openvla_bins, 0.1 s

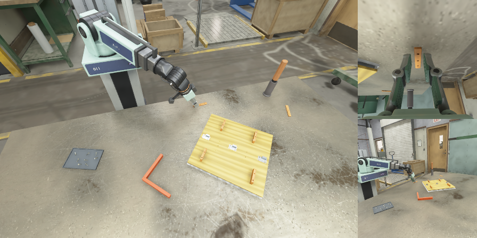R 90 -89 902, 44 43 79, -35 -72 59, 22. Base. Camera 670, -1 -64 -77

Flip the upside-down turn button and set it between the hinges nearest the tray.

128 128 128 128 128 128 57 128 128 128
